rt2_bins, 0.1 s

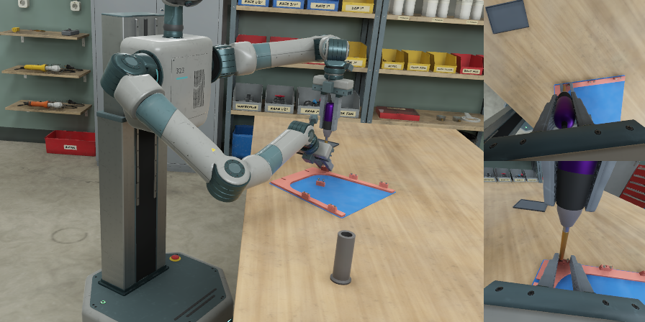R 494 313 28, 5 79 -61, 100 -6 0, 28. L 486 316 170, 0 1 -100, 100 -6 0, 34. Base. Camera 1167 -1331 632, -50 80 -33, 84 54 6

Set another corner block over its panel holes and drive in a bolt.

0 128 128 128 128 128 128 254 128 128 127 128 128 128 255 128 128 128
